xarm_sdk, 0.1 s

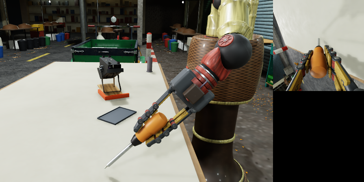R 443 792 131, 70 11 -71, -71 9 -69, 34. Base. Camera 454 1289 400, 3 -95 -31, -100 -3 1
arm.set_servo_cartesian([443.3, 792.0, 130.7, -135.5, 8.4, -89.1])
arm.set_gripper_position(220)
base.move(0.0, 0.0, 0.0)

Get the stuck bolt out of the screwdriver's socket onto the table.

arm.set_servo_cartesian([442.0, 792.3, 126.8, -135.0, 8.4, -89.1])
arm.set_gripper_position(118)
base.move(0.0, -0.2, 0.0)
